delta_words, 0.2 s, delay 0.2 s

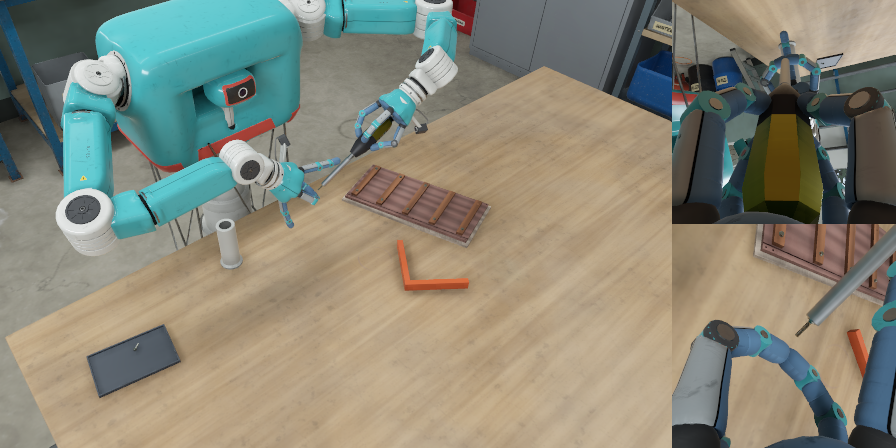R -48 801 963, 62 69 37, 52 0 -86, 0, tips 0 -5 110, 89 0 115, 0 4 110, -86 0 116. L 65 707 1035, -70 58 -42, 70 44 -56, 26, tips 0 21 120, 21 0 121, 0 -18 120, -19 0 120. Base. Camera 903, 0 68 73, 100 0 0

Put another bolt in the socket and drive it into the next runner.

R left 16 up 42 near 10 tipaway 1 cw 1 tipleft 1 open 5t500494501i506500495m500506501r492500494 L right 18 up 1 away 11 tipaway 0 close 15t500475484i463505471m499533475r536505471
